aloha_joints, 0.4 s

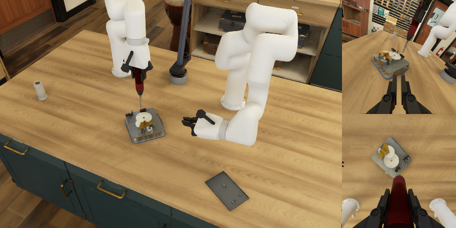R joints 31 -9 13 121 1 68 43, 365 -27 1024, 1 -1 -100, 1 -100 1, 36. L joints -37 22 17 137 60 84 -138, 403 222 878, -7 -98 -19, -94 0 34, 8. Camera 1240 533 1739, -67 -31 -68, -43 90 0
[-0.644, 0.382, 0.297, 2.397, 1.054, 1.462, -2.401, 0.09, 0.545, -0.162, 0.228, 2.107, 0.025, 1.189, 0.754, 0.41]

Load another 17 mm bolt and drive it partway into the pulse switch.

[-0.644, 0.382, 0.297, 2.397, 1.054, 1.462, -2.401, 0.11, 0.545, -0.166, 0.227, 2.109, 0.026, 1.191, 0.753, 0.23]
